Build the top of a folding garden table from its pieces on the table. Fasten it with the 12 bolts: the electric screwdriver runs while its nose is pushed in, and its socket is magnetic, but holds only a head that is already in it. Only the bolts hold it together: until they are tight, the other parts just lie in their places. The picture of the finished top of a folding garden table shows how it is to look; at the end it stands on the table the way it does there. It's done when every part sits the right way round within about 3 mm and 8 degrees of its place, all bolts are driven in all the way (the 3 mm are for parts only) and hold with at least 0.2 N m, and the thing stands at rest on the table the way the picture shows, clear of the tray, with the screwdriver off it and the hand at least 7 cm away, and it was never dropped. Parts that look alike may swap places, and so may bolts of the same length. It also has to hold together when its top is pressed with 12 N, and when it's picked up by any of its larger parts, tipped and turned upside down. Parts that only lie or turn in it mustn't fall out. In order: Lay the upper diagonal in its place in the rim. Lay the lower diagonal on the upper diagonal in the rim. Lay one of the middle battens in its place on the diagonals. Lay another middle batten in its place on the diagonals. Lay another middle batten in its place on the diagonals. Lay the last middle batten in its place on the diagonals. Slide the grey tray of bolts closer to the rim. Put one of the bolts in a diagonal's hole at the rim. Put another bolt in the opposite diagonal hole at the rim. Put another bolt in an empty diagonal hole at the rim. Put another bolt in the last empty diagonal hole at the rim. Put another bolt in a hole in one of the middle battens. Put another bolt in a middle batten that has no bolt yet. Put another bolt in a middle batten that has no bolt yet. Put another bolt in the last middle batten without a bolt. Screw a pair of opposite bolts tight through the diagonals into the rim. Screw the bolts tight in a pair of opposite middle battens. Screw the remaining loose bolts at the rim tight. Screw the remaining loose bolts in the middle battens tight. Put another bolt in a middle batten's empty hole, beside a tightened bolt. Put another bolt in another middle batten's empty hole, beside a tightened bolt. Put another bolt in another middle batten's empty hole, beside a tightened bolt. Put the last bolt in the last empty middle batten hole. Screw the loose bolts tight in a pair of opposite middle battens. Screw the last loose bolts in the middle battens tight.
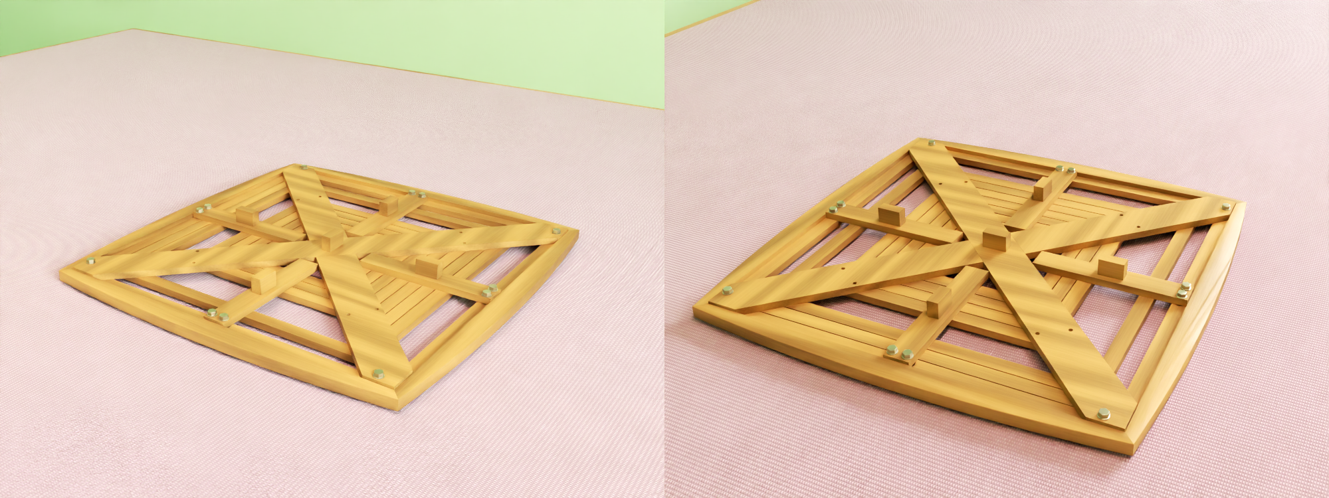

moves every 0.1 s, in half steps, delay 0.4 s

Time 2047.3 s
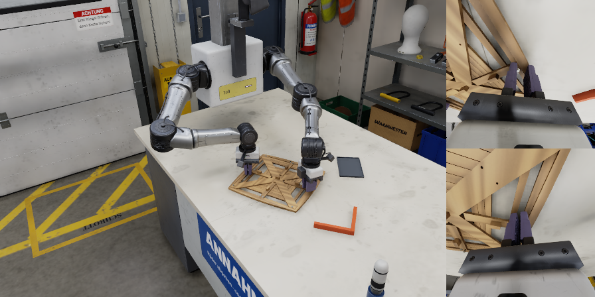C530 R514718572500600501403500524005e434663559 L572718538501600500526499404016e579657617

R496500510500578500500 L502500494500580500500
R500500504502532500514 L502500494500580500500
R500500500502506500505 L500500494500582500500
R500500498500500500500 L500500494500582500500
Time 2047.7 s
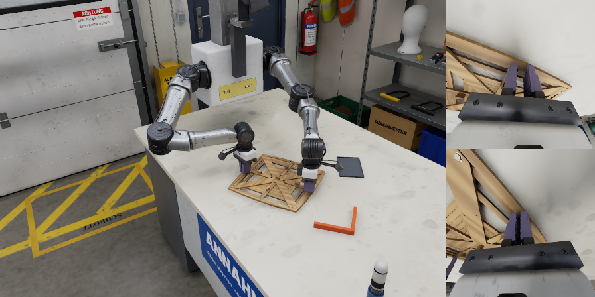C530 R512718574501600501454500589005e431667561 L573718536501600499463499407016e575657616

L500502496500562500500
R500500500 L502506500500532498500e506502500
R504500498500466500500e502488494
R506498490500420500500 L504502502500502500500e506502502
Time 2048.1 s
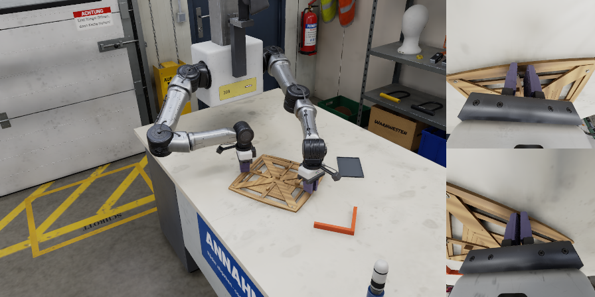C530 R512718575501600501488499599006e430669562 L573718534499600499416499446016e569657615

R506498484500394500500
R508500486500390500500
R512500492500388500500
R514500494500386500500
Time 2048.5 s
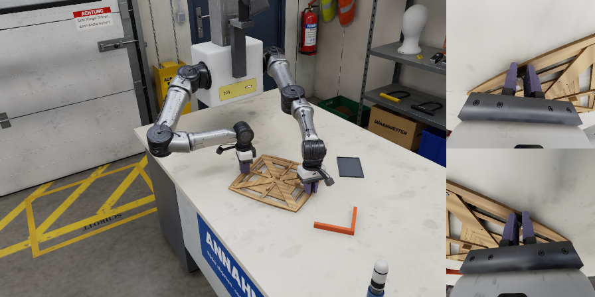C530 R512718575501600501478499597010e431669561 L574719534500600499404500473016e565657614

R516500496500388500500
R518500500500390500500
R512500502500422500500
R504500500500468500496 L500500500
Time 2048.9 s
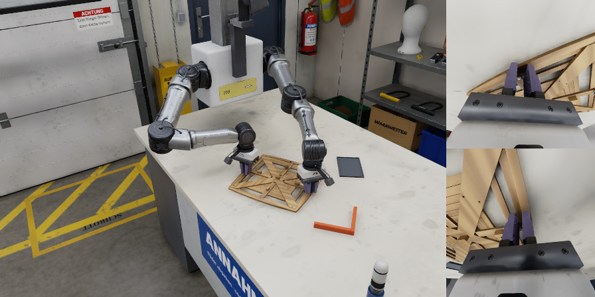C530 R513718573500600501413500550010e433664560 L573719534499600499404499474016e567657615

hold
R498500500500500500500
hold
hold
